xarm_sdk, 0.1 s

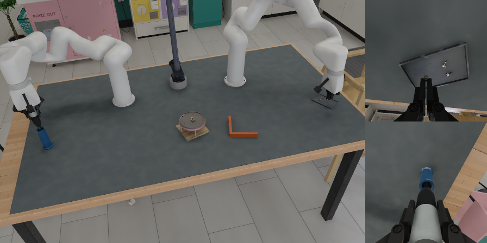R 327 -721 212, 0 0 -100, 34 -94 0, 34. L 402 725 55, -3 12 -99, -98 -19 1, 2. Camera 1552 -257 1082, -74 13 -66, 22 97 -6
right.set_servo_cartesian([327.2, -721.0, 212.5, -179.8, 0.0, 19.7])
right.set_gripper_position(321)
left.set_servo_cartesian([401.8, 724.5, 54.6, 179.5, 7.4, -78.9])
left.set_gripper_position(18)

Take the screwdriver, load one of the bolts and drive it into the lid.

right.set_servo_cartesian([328.8, -719.6, 254.5, -179.9, -0.1, 19.8])
right.set_gripper_position(0)
left.set_servo_cartesian([402.2, 686.9, 69.7, 177.3, 3.4, -80.6])
left.set_gripper_position(0)
